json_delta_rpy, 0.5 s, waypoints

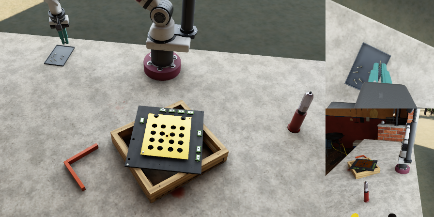R -58 -476 61, -14 -5 -99, -31 95 0, 6. Camera 1135 169 966, -67 -10 -73, -15 99 0

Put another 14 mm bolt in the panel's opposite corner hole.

{"arm": {"position": {"x": 70.8, "y": 5.3, "z": 35.1}, "rotation": {"roll": 4.0, "pitch": 3.9, "yaw": 19.5}, "grip": 0.00}}
